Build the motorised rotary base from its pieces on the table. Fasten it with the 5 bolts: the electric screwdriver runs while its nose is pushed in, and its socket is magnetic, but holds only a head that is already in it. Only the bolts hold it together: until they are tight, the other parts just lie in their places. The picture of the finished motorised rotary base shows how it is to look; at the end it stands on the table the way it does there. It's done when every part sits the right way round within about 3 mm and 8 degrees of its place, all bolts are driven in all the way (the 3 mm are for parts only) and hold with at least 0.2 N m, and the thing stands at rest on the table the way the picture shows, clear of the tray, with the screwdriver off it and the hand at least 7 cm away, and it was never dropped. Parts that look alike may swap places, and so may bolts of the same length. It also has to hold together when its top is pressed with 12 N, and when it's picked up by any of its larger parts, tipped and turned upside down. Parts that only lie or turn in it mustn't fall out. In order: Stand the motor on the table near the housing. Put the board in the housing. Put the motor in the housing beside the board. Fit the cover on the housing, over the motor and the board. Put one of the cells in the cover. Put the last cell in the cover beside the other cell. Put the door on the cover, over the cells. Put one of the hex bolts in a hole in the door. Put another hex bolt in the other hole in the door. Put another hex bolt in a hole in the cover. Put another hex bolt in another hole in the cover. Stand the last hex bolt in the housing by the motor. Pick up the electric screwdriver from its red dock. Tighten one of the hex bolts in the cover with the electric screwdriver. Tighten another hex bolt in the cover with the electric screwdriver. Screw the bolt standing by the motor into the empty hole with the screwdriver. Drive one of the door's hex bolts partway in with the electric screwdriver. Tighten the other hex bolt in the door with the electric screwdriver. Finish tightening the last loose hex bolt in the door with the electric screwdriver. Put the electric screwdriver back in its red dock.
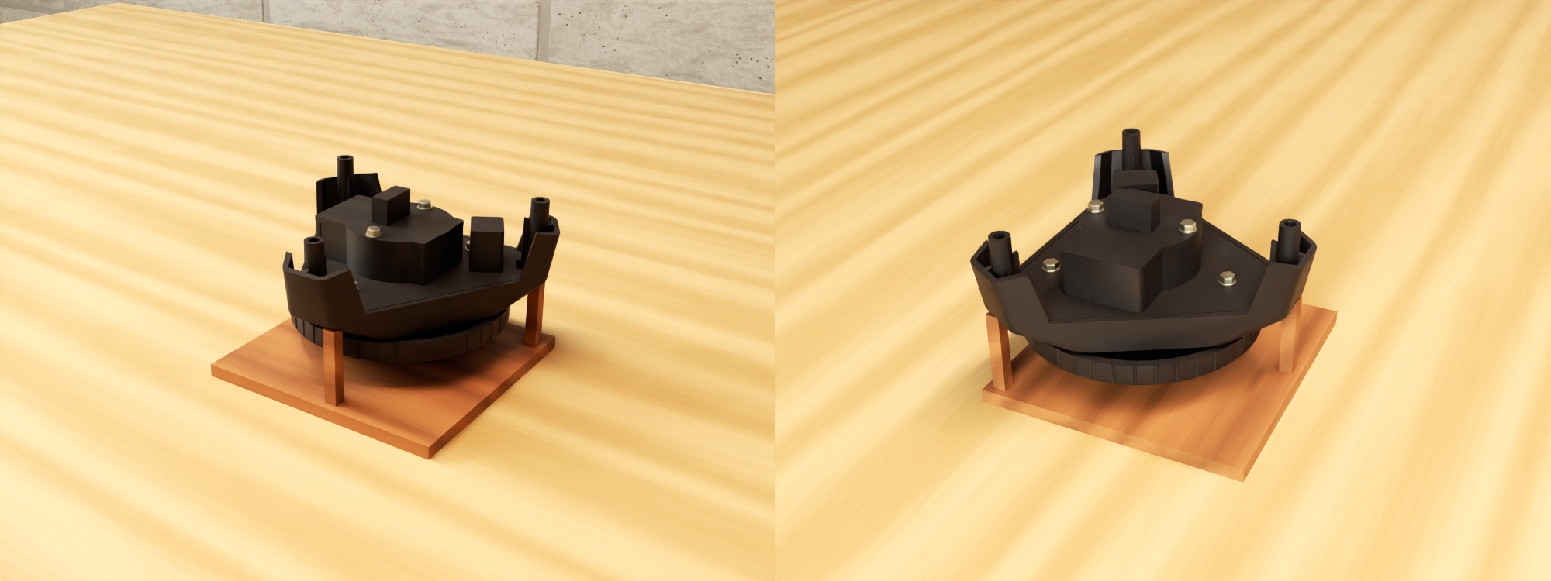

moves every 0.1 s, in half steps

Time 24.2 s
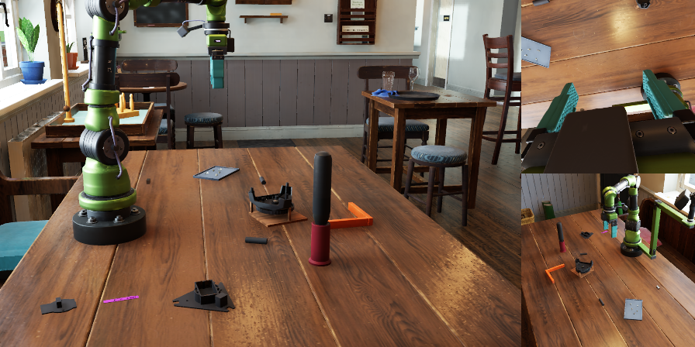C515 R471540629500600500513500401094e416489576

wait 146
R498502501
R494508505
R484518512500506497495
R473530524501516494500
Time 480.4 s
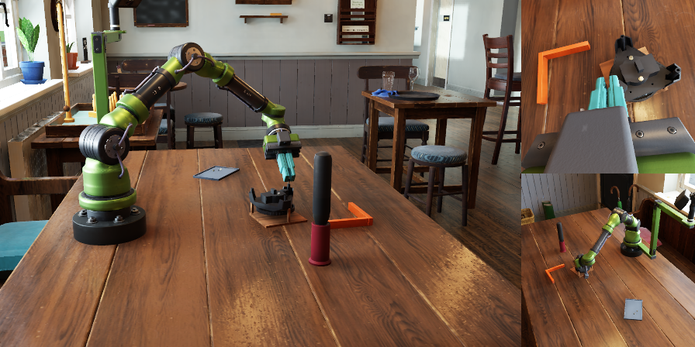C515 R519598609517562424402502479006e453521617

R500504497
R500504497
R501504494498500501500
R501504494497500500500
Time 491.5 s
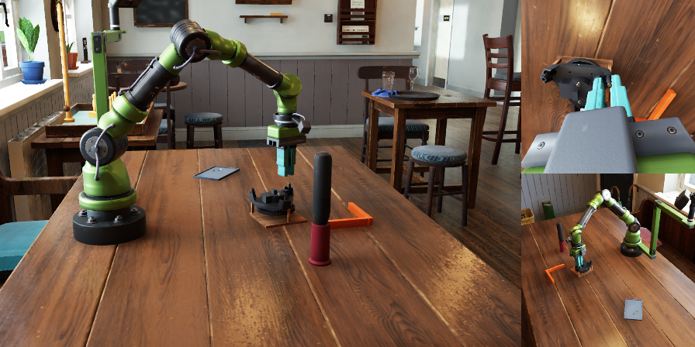C515 R518596614500600500578500562012e462508568

hold
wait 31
R500504500
R502510499
R502516499
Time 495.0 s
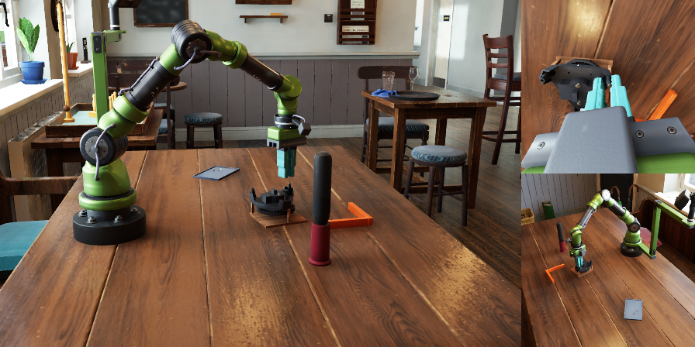C515 R518598613500600500578500562012e463509568

R502520499
R502518499
R500512500
R500506500
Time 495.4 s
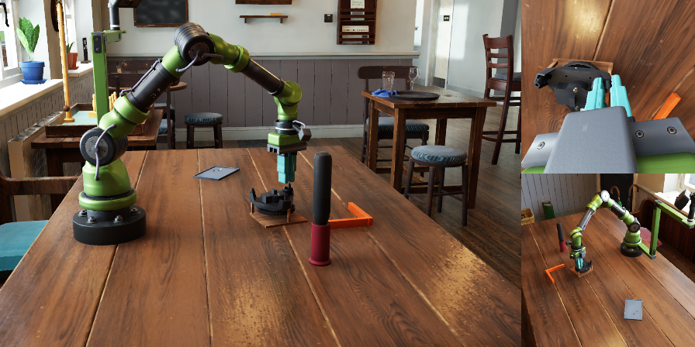C515 R519601613500600500578500562012e464510568

R500504500
hold
R500500500
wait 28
R500500500500500500488
hold
hold
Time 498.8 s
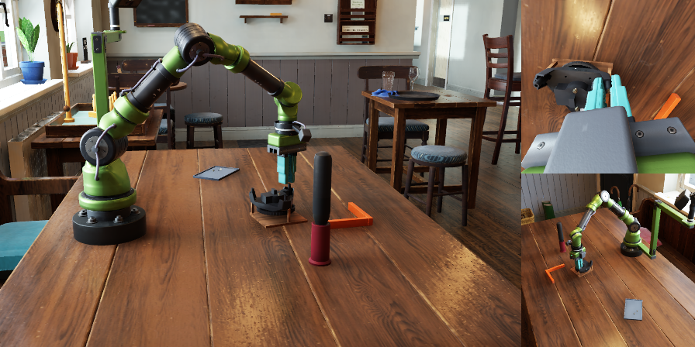C515 R519601613500600500578500562012e464510568

hold
hold
hold
hold
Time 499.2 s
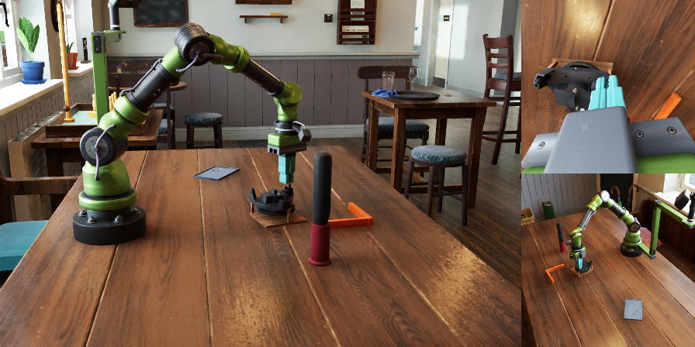C515 R519601613500600500578500562005e464510568

hold
hold
hold
hold
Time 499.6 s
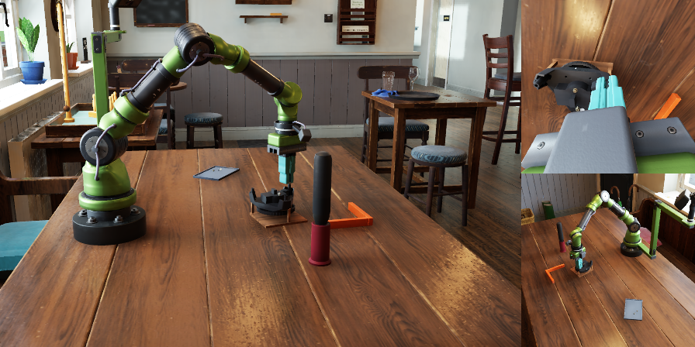C515 R519601613500600500578500562005e464510568

hold
hold
hold
hold
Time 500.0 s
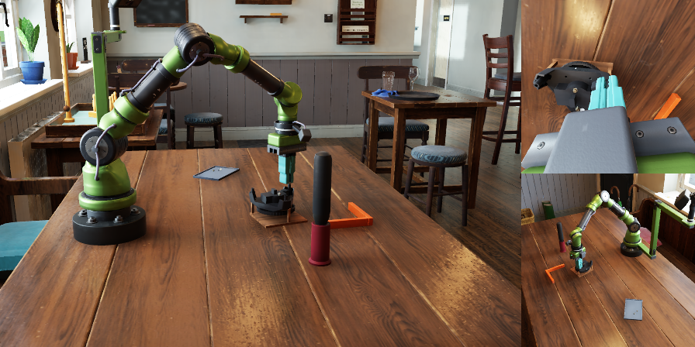C515 R519601613500600500578500562005e464510568

hold
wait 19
R500498500
R500494500
R500490500
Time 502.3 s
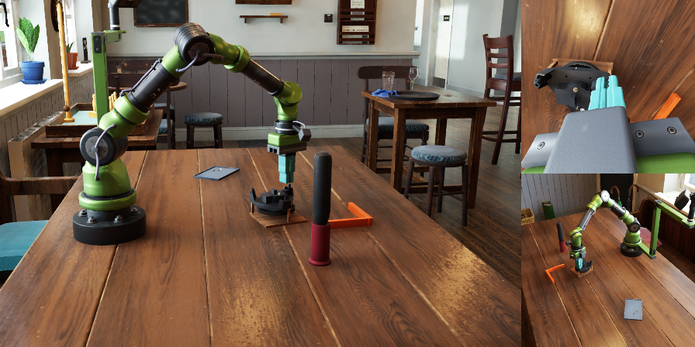C515 R519601613500600500578500562005e464510568

R500488500
R500488500
R500490500
R500494500
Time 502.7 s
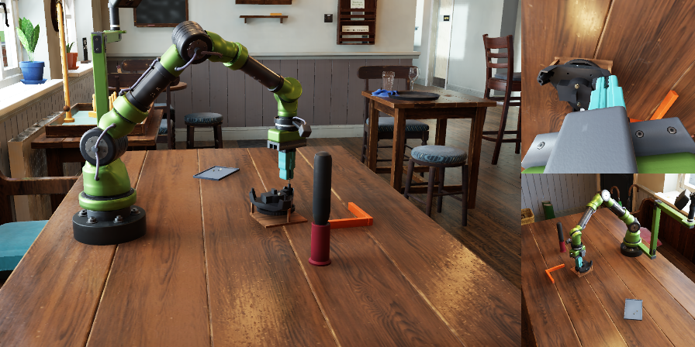C515 R519598613500600500578500562005e463509568

hold
hold
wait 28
R499500498499500498500
R494500499496500495500
